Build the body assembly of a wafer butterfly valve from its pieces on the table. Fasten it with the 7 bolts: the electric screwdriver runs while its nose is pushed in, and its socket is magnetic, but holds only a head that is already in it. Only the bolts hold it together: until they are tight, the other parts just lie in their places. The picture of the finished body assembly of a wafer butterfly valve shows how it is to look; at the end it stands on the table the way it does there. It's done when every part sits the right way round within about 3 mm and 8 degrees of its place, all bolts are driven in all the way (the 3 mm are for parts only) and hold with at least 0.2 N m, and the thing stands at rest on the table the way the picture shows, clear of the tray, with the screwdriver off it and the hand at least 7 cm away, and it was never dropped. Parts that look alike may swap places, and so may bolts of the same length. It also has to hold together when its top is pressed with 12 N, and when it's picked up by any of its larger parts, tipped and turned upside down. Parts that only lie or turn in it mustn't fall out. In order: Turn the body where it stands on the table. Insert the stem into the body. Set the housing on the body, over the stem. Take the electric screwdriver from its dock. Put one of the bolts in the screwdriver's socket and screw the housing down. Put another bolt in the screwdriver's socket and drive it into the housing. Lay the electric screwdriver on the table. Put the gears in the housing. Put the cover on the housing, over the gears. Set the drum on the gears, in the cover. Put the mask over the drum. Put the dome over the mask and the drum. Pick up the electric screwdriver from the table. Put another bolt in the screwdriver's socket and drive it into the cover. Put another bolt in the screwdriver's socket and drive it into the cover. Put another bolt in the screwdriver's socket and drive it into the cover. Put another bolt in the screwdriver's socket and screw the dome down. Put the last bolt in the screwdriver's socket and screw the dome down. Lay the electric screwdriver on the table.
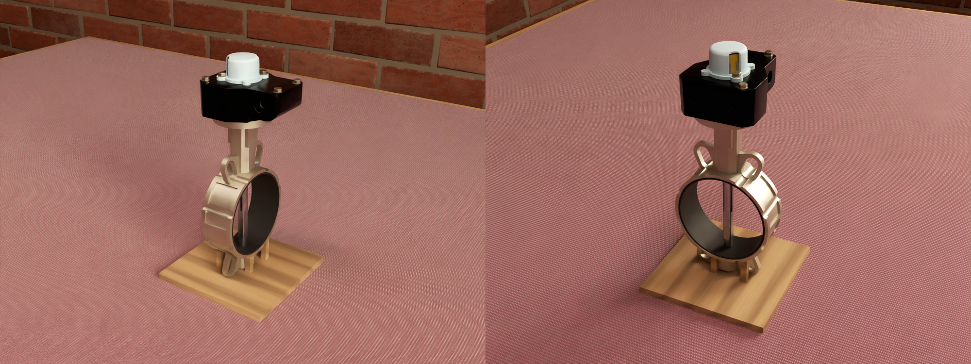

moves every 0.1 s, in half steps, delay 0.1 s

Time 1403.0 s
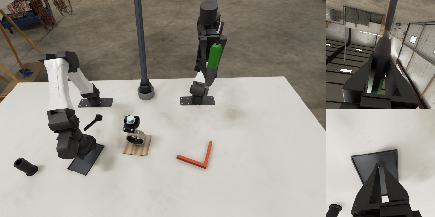C549 R417672347502600492598497482011 L539584359499516401600497499030

R506500499501434502500
R506502499501434502500
R507502496501434502500
R506502494501434502500
R506502494501434502500
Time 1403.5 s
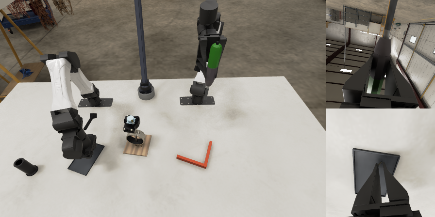C549 R417672347503600492599498515011 L539584359499516401600497499030

R507502496501432502500
R507496503501432502500
R505488509498432501500
R508488502494434501500
R509488492491434501500
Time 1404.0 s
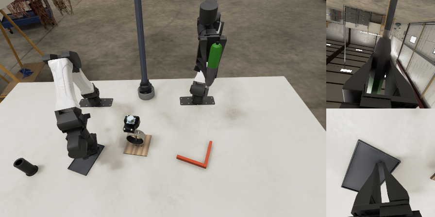C549 R417672347503600492590500544011 L539584359499516401600497499030

R509490492491434501500
R508490493491434501500
R507490496491434501500
R508492498494434501500
R508492498494434501500
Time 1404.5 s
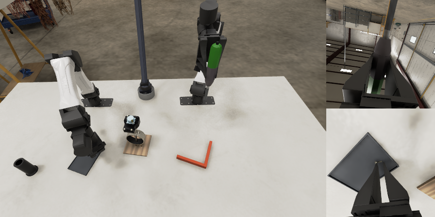C549 R418671346504600492571503570011 L539584359499516401600497499030

R510490497493434500500
R508492498494434501500
R509490499493434500500
R510490497491432501500
R511490496491432501500
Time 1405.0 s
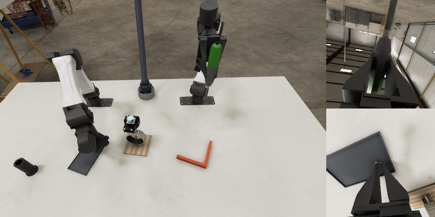C549 R418671346504600493541505591011 L539584359499516401600497499030

R511492496491432501500
R511492496491432501500
R510492494491434501500
R511492496494434501500
R513490495494434501500
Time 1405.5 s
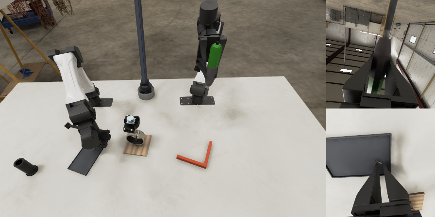C549 R419671347505600492512507599011 L539584359499516401600497499030

R513492495494434501500
R512492497494432501500
R511492498494432501500
R511492498491432501500
R512490497491434501500
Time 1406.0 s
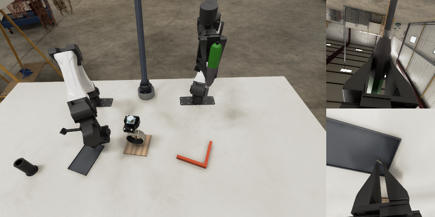C549 R419671346505600493476508597011 L539584359499516401600497499030

R512490497491438501500
R514490496493442500500
R514492496493452500500
R513494499495460499500
R512494500495468499500
